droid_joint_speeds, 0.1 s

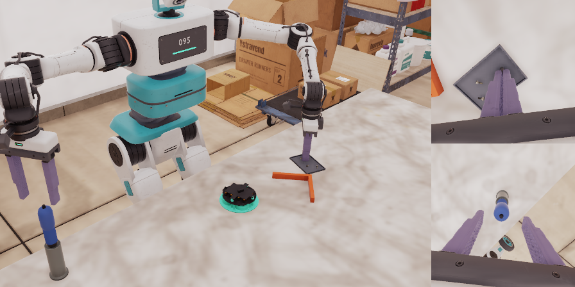R joints 119 74 -107 55 -90 103 37, 416 -652 256, 0 0 -100, -84 -54 0, 70. L joints 83 46 -103 88 85 -72 84, 499 266 15, 1 0 -100, -65 76 -1, 2. Torso joints 335. Base. Camera 1320 -933 911, -63 58 -51, 67 74 1

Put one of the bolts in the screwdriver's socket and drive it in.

[-0.09, 0.07, 0.00, 0.10, 0.03, -0.10, 0.04, 0.50, 0.08, 0.04, 0.05, 0.08, 0.03, -0.11, 0.02, 0.98, 0.000, 0.000, 0.000, 0.00]
